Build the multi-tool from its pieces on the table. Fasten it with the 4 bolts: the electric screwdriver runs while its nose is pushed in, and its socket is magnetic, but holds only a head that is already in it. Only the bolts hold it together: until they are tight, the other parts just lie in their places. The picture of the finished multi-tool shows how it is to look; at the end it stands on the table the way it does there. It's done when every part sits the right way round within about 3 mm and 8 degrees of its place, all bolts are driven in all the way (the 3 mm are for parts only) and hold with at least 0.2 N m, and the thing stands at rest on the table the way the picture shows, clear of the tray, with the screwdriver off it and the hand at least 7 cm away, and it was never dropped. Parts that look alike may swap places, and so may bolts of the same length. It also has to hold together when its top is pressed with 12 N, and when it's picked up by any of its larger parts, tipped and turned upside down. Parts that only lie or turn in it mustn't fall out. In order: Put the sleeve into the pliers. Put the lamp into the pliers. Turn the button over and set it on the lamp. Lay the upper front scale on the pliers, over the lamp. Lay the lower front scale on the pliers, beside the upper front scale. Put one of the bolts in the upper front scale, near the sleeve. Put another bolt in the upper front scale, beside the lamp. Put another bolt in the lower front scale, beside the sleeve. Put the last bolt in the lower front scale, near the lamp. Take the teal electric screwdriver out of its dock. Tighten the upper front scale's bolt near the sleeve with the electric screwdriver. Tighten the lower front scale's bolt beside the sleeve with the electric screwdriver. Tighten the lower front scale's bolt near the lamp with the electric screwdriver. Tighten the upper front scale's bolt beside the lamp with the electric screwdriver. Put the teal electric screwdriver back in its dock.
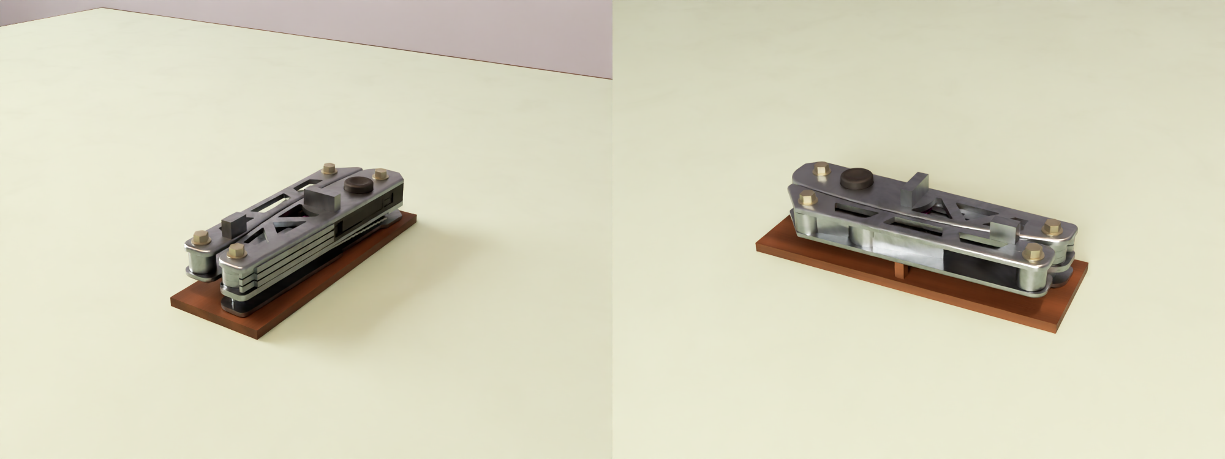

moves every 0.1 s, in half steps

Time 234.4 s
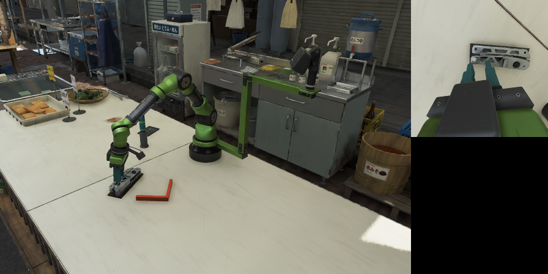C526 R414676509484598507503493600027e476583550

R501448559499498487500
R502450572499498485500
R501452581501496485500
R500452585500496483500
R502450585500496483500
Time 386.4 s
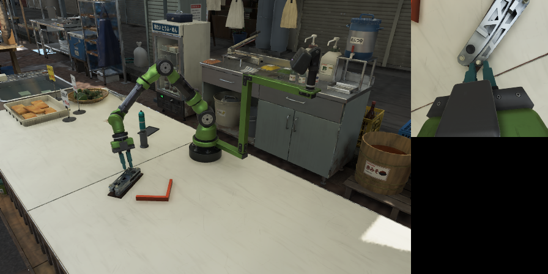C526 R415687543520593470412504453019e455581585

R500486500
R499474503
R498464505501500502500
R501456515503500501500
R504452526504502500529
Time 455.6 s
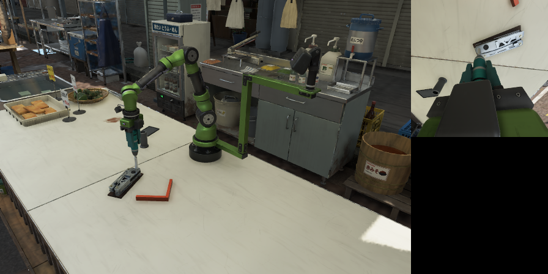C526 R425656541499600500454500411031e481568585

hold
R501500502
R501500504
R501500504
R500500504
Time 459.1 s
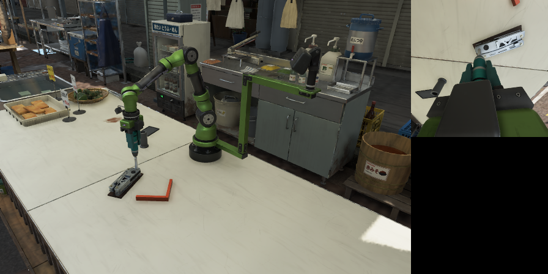C526 R425657541499600500454499411031e481568585

R499510503
hold
hold
R500510500
hold
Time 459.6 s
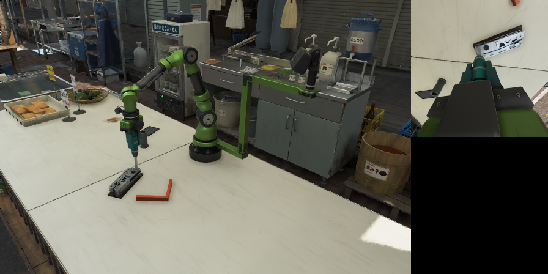C526 R425658541499600499454499411031e481568585

R500512500
hold
hold
hold
R501512502
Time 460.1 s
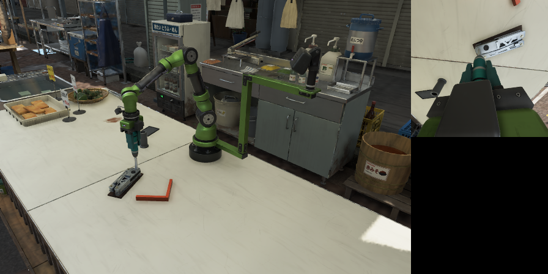C526 R425658541499600500454499411031e481568585

hold
hold
R500510500
R500510500
hold
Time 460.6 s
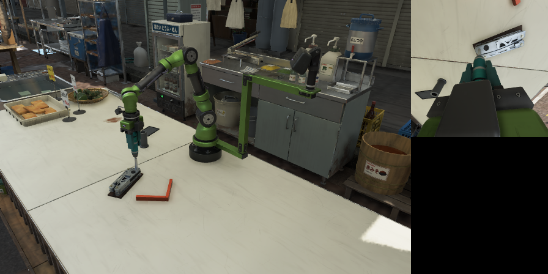C526 R425658541499600500454499411031e481568585

R501510502
hold
R499510503
hold
hold
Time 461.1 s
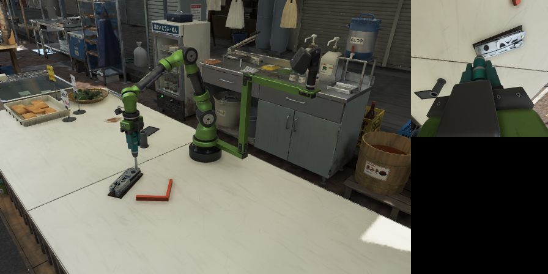C526 R425658541499600499454499411031e481568585

hold
hold
hold
hold
hold
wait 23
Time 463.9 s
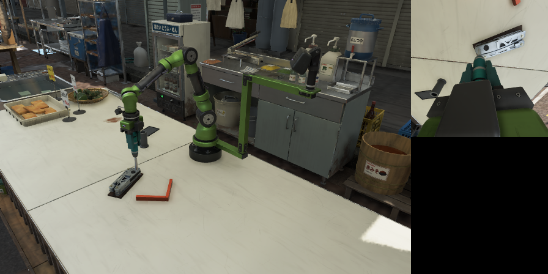C526 R425658541499600499454499411031e481568585

hold
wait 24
R501506502
R501500502
R501490502
R500478500
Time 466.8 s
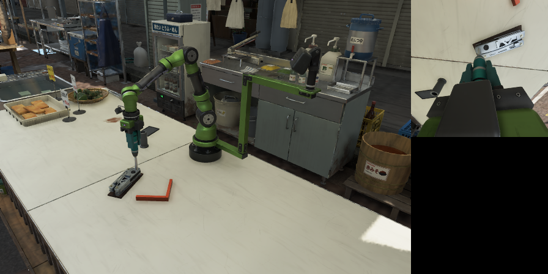C526 R425657541499600499454499411031e481568585

R499464503
R498452505502502499500
R493454515500506500500
R487460528500510500500
R481468546500516500500
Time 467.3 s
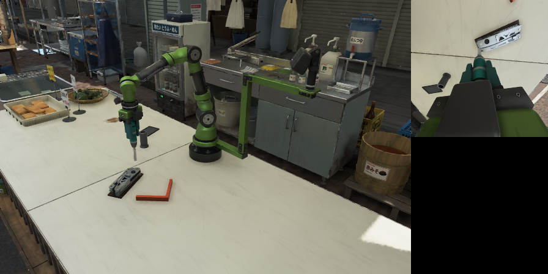C526 R424647545499600500450500413031e485567587

R474476561500522500500
R471482575500528500500
R469486589500530500500
R474488595500530500500
R479490598500532500500
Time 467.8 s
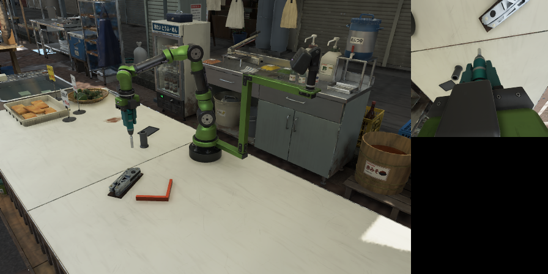C526 R416642567499600500430499429031e488566591

R487490597500532500500
R496488596502532499500
R501490594502532499500
R506496590500530500500
R513498585500528500500
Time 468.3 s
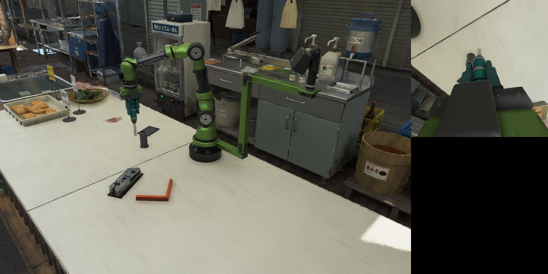C526 R415640593499600500412499453031e491565594

R516498582502528499500
R517506573502526499500
R516516560500520500500
R511526541500512500500
R508536522500508500500
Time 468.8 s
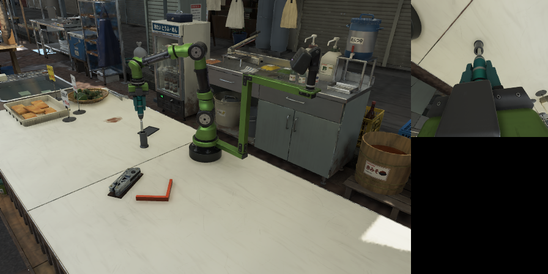C526 R418643611500600500404500473031e492565596

R504548509
R501554502
R500554500
R498550501
R498540501
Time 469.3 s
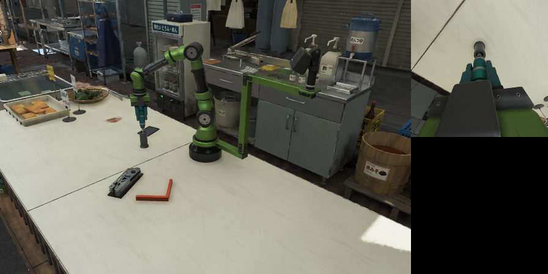C526 R419658613500600500403500474031e487566597

R501530502
R501522502
R501514502
R500510500
R497506499
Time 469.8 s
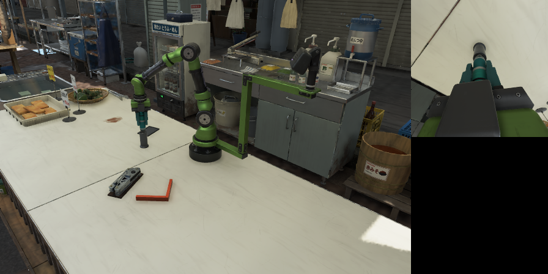C526 R419664613499600500403500474031e484567597

R497504499
R498504501500500500517
hold
hold
hold
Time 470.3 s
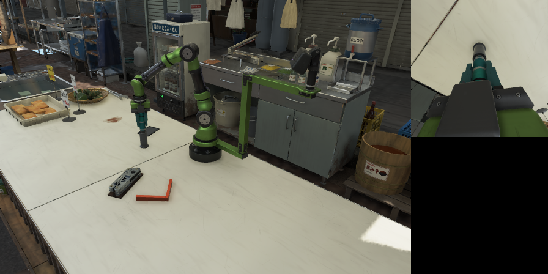C526 R418665613500600501403500475033e483567597

hold
hold
hold
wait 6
R500496500
R502492499
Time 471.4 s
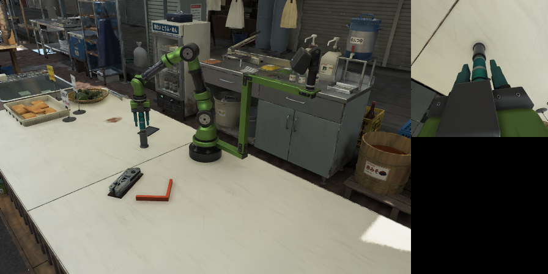C526 R418665613500600500403500474048e483567597

R502482499
R499470498
R497458499
R500448500
R502444499
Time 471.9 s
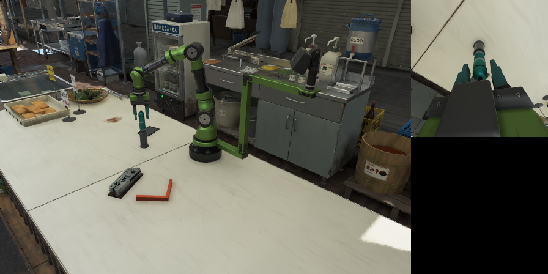C526 R419654613499600500403500474048e488566596

R500442500
R498446501
R498456501
R500470500
R500482500
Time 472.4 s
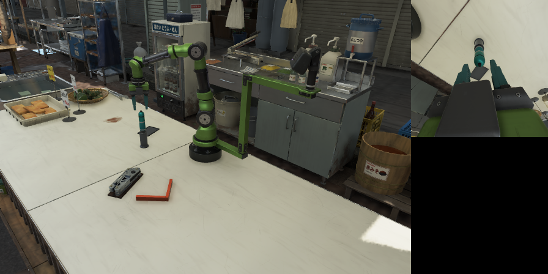C526 R419642613500600500403500474048e492565596

R501492502
hold
R500500500
hold
hold
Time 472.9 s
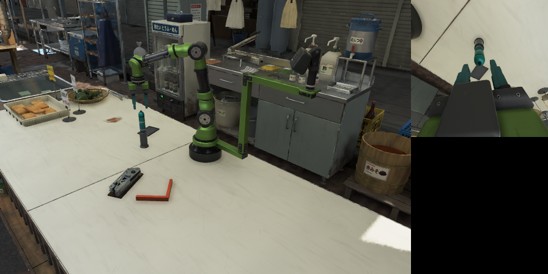C526 R419641613500600500403500474048e492565596

hold
hold
hold
hold
hold
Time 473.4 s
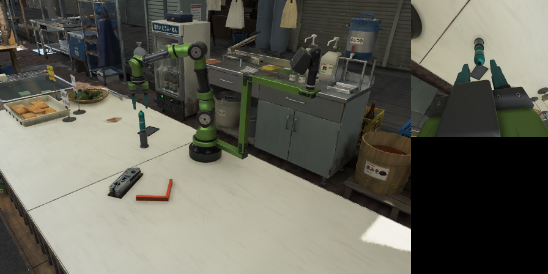C526 R419641613500600500403500474048e492565596

done
